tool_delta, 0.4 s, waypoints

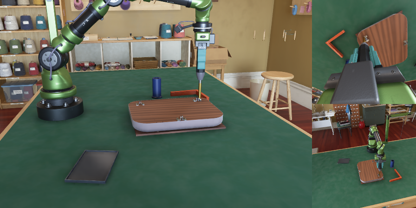R 166 197 1055, 0 100 0, -9 0 -100, 32. Camera 375, 0 32 95, 100 1 0

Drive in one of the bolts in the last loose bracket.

R500500501500500500469
